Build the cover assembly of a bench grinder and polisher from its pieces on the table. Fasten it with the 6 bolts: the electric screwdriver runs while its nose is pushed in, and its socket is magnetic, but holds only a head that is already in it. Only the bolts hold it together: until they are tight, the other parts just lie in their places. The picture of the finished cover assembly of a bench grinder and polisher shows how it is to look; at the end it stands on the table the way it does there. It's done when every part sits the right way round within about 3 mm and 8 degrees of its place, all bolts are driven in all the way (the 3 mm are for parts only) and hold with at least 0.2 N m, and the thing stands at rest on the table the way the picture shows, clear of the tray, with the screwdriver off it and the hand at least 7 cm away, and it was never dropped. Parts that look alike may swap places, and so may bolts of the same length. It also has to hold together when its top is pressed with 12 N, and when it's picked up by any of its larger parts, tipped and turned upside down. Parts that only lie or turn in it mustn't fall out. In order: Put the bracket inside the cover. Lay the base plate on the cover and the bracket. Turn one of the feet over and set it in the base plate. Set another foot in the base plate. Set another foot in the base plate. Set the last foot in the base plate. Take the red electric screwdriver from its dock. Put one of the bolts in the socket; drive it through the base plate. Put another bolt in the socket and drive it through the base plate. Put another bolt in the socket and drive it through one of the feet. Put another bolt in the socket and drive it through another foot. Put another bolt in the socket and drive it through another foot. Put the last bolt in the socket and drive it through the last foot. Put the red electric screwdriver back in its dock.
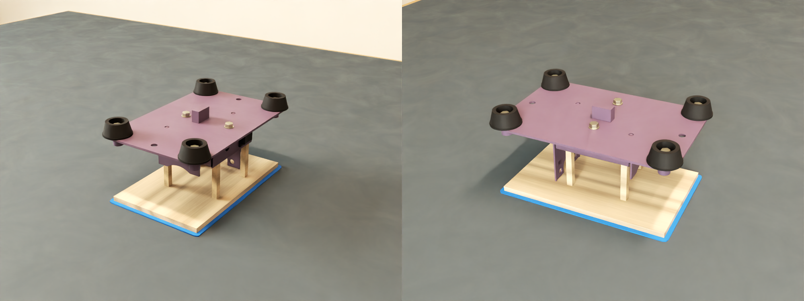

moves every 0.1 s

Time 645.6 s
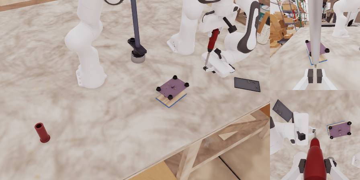C545 R601648500501600500413501451037e480587500 L600704499411517458458501591007e639591580

R500492500
R500495500
hold
hold
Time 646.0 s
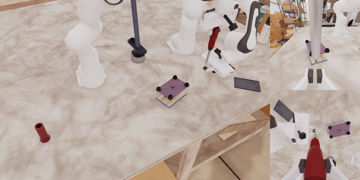C545 R600646500501600500413501451037e480587500 L600704499411517458458501591007e639591580

hold
hold
Le489495491
hold
hold
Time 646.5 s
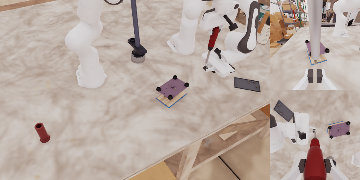C545 R600646500501600500413501451037e480587500 L600704499411517458458501591007e636590578

R500499500
hold
hold
hold
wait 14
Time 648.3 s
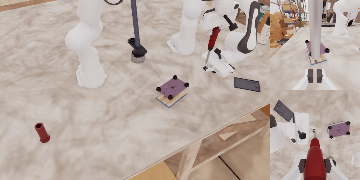C545 R600646499501600500413501451037e480587500 L600704499411517458458501591007e636590578

hold
hold
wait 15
R498499499 L502500501
R493500497 L505500502
